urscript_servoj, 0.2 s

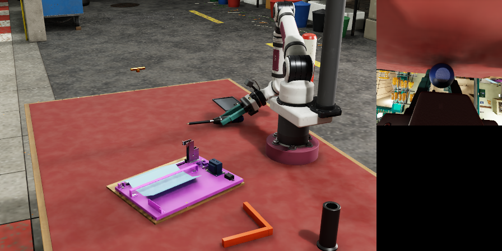R joints 110 59 123 59 73 -22, 111 -308 781, 87 -12 -47, 14 99 0, 29. Camera 795 1218 1456, -31 -87 -38, -94 34 -2
servoj([1.9145, 1.0353, 2.1393, 1.0269, 1.2669, -0.3882])
rq_move(161)

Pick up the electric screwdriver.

servoj([1.9149, 0.9711, 2.1759, 0.9877, 1.2736, -0.3499])
rq_move(254)
